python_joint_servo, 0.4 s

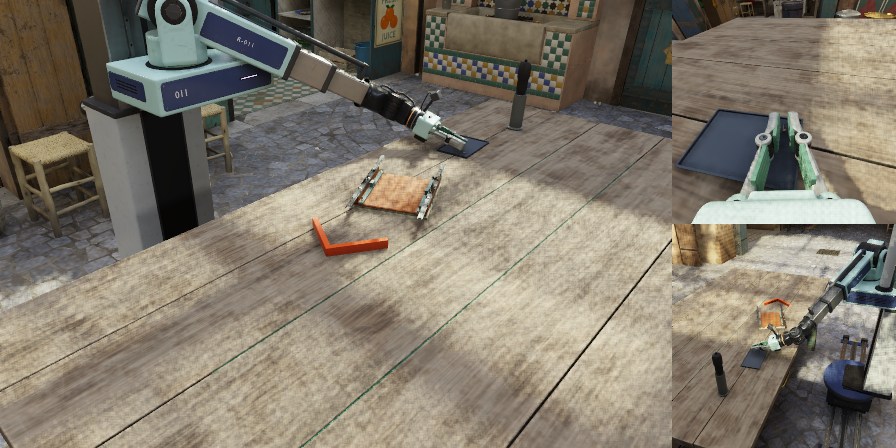R joints -61 63 96 96 -91 -41 -71, 539 563 33, 90 26 -34, 28 -96 0, 10. Torso joints 680. Base. Camera 1292 -750 610, -60 63 -50, 73 68 0
arm.servo_j([-1.060, 1.093, 0.096, 0.096, -1.586, -0.719, -1.233])
arm.gripper.move(0.010)
torso.move(0.680)
base.move(0.000, 0.000, 0.000)

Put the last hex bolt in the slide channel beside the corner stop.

arm.servo_j([-1.058, 1.086, 0.098, 0.098, -1.596, -0.711, -1.224])
